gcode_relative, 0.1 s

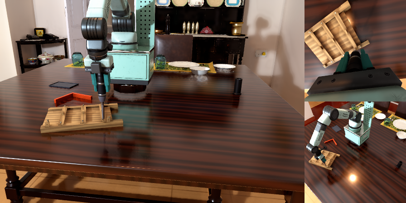R 537 9 159, -20 0 -98, -1 100 1, 34. Camera 1436 313 429, -94 -12 -33, -13 99 1

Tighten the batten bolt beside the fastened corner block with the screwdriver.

G91 G1 X0.0 Y0.0 Z0.0 A0.0 B0.0 C0.0 S24.2
